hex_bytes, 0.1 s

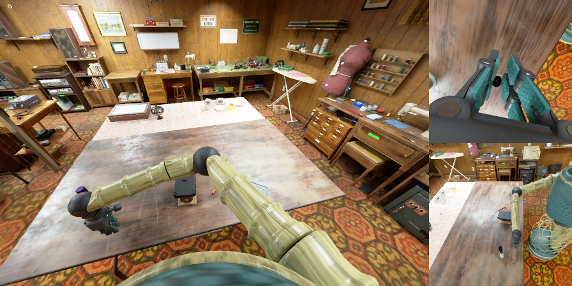R -484 742 268, 0 100 0, 30 0 -95, 14. Camera 1573, 0 63 77, 100 0 0

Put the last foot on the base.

8CC79974D8087FC8A5EDF
